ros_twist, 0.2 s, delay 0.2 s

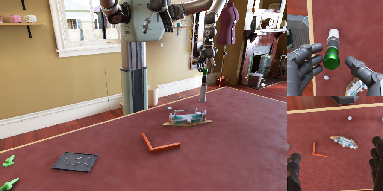R 453 -174 1240, 0 0 -100, 0 100 0, 126, tips 0 -75 145, 23 74 147, 0 74 147, -23 74 147. L 461 214 979, 0 0 -100, 100 0 0, 40, tips 0 28 144, 23 -30 146, 0 -30 146, -23 -30 146. Base. Camera 1251 -769 1256, -79 50 -35, 54 84 -2

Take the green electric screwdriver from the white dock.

right_twist: {linear: {x: 0.000, y: 0.000, z: 0.000}, angular: {x: 0.00, y: 0.00, z: 0.00}}
right_gripper: {position: 0.126}
right_thumb: {thumb_x: 0.000, thumb_y: 0.000, thumb_z: 0.000}
right_index: {index_x: 0.000, index_y: 0.000, index_z: 0.000}
right_middle: {middle_x: 0.000, middle_y: 0.000, middle_z: 0.000}
right_ring: {ring_x: 0.000, ring_y: 0.000, ring_z: 0.000}
left_twist: {linear: {x: 0.001, y: 0.002, z: -0.124}, angular: {x: 0.00, y: 0.00, z: 0.00}}
left_gripper: {position: 0.046}
left_thumb: {thumb_x: 0.000, thumb_y: 0.000, thumb_z: 0.000}
left_index: {index_x: 0.000, index_y: 0.000, index_z: 0.000}
left_middle: {middle_x: 0.000, middle_y: 0.000, middle_z: 0.000}
left_ring: {ring_x: 0.000, ring_y: 0.000, ring_z: 0.000}
cmd_vel: {linear: {x: 0.000, y: 0.000}, angular: {z: 0.00}}
